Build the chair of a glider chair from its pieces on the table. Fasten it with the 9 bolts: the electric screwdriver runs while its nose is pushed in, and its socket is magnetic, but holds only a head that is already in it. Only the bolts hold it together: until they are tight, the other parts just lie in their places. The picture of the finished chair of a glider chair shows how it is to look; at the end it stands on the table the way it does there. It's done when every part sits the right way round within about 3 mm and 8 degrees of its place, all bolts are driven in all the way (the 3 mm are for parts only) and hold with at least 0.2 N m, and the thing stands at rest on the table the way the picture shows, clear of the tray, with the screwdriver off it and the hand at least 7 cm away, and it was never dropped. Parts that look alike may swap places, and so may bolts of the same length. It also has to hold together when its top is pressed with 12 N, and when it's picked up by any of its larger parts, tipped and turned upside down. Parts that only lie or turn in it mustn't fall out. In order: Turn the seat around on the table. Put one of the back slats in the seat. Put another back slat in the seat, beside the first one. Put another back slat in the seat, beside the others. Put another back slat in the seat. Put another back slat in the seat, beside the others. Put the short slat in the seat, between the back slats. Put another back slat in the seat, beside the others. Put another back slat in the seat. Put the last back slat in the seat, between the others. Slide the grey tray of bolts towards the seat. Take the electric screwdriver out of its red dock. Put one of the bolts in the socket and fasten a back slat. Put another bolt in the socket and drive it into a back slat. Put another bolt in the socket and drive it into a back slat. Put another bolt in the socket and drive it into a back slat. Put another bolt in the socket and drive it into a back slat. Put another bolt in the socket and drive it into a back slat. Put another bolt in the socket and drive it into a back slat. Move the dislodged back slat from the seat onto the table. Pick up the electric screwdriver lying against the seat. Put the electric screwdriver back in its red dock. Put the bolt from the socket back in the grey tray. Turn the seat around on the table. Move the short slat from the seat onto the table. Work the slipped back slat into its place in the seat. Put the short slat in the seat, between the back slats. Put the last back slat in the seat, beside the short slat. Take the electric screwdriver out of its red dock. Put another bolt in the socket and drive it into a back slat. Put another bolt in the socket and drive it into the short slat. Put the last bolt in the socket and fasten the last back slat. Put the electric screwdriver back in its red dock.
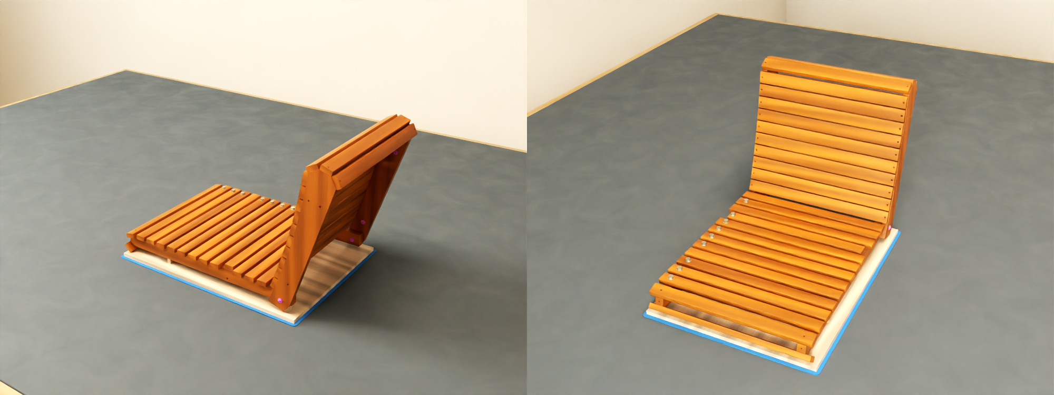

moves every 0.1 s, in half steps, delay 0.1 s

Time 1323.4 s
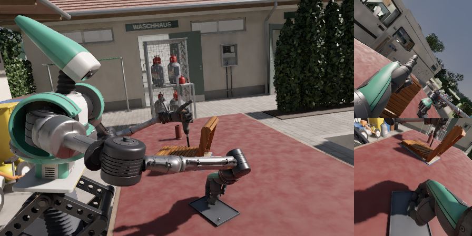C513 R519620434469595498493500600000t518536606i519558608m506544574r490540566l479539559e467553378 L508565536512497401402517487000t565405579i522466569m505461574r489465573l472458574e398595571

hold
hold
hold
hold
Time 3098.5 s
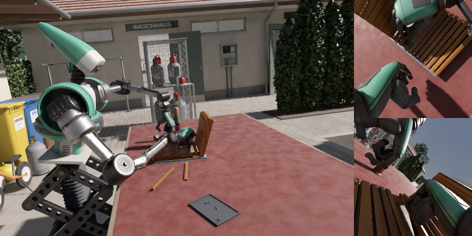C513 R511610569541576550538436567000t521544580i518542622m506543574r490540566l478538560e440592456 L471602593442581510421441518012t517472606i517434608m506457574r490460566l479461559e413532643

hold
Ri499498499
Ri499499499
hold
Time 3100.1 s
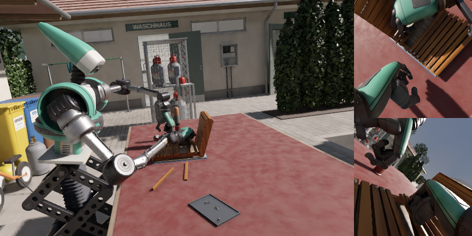C513 R511610570541576550538435567000t521544580i518541622m506543574r490540566l478538560e440592456 L471602593442581510421441518012t517472606i517434608m506457574r490460566l479461559e413532643

Ri499498499
hold
Ri499499499
hold
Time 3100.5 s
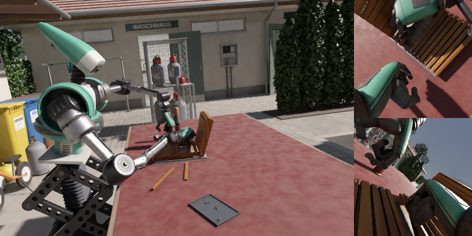C513 R511610570541576550538435567000t521544580i518541622m506543574r490540566l478538560e440592456 L471602593442581510421441518012t517472606i517434608m506457574r490460566l479461559e413532643

hold
hold
hold
hold
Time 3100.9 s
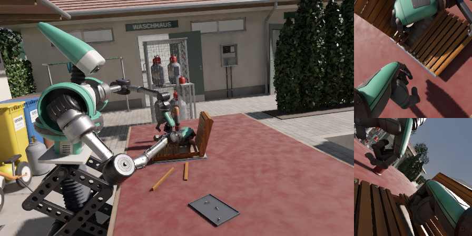C513 R511610570541576550538435567000t521544580i518542622m506543574r490540566l478538560e440592456 L471602593442581510421441518012t517472606i517434608m506457574r490460566l479461559e413532643

hold
Ri500497499
hold
hold
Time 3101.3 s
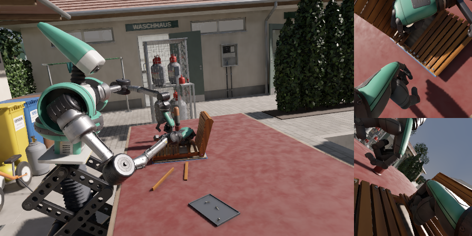C513 R511610570541576550538435567000t521544580i518542622m506543574r490540566l478538560e440592456 L471602593442581510421441518012t517472606i517434608m506457574r490460566l479461559e413532643

hold
hold
hold
hold
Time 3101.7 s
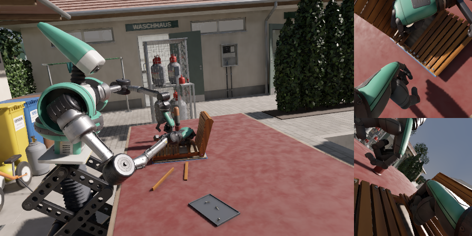C513 R511610570541576550538435567000t521544580i518542622m506543574r490540566l478538560e440592456 L471602593442581510421441518012t517472606i517434608m506457574r490460566l479461559e413532643

Ri500498499
hold
Ri499499499
R502508501
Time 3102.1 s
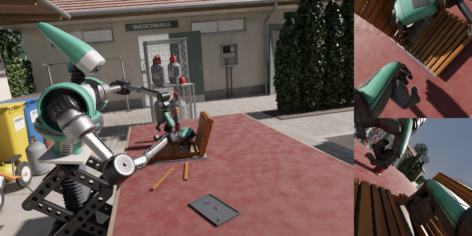C513 R511610570541576550538435566000t521544580i518542622m506543574r490540566l478538560e440592456 L471602593442581510421441518012t517472606i517434608m506457574r490460566l479461559e413532643

hold
R502508504
R503508507
R503508507i500498499
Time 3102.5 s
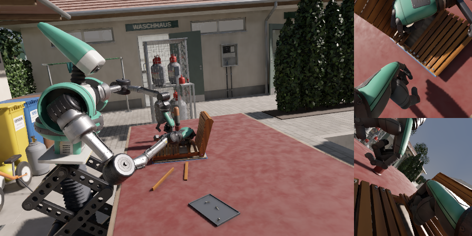C513 R511610570541576550538436567000t521544580i518542622m506543574r490540566l478538560e441592456 L471602593442581510421441518012t517472606i517434608m506457574r490460566l479461559e413532643

R503508507
R503508509
R503508509i499499500
R503510509
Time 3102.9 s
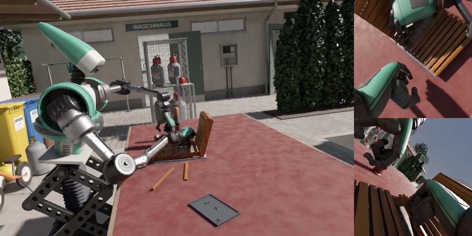C513 R512609571541576550538436567000t521544580i519539620m506543574r490540566l478538560e441592457 L471602593442581510421441518012t517472606i517434608m506457574r490460566l479461559e413532643

hold
Ri499501500
hold
Ri499502501
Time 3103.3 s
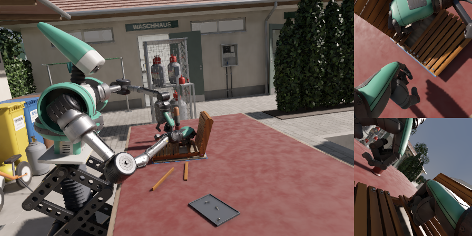C513 R512609571541576550538436567000t521544580i519539620m506543574r490540566l478538560e441592458 L471602593442581510421441518012t517472606i517434608m506457574r490460566l479461559e413532643

hold
Ri498503501
hold
Ri498503501
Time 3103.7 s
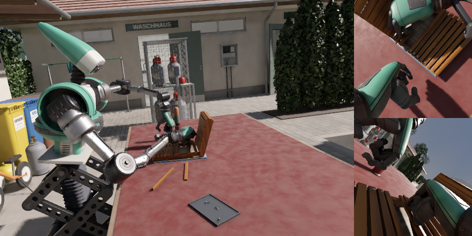C513 R512609571541576550538436567000t521544580i519539621m506543574r490540566l478538560e441592458 L471602593442581510421441518012t517472606i517434608m506457574r490460566l479461559e413532643

hold
R501510503
hold
Ri499501500
